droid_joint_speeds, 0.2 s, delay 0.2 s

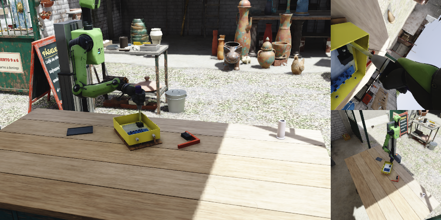R joints 18 38 89 -36 -55, 643 -506 943, 51 -85 -14, 84 53 -13, 0, tips 36 65 102, 20 35 73, 6 34 72, -9 30 67. Torso joints 638. Base. Camera 1367 -2142 1590, -31 88 -37, 95 32 -3

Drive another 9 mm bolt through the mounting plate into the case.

[0.01, 0.00, 0.01, -0.02, 0.00, 1.00, 0.000, 0.000, 0.000, 0.000, 0.000, 0.000, 0.000, 0.000, 0.000, 0.000, 0.000, 0.000, 0.000, 0.000, 0.000, 0.00]
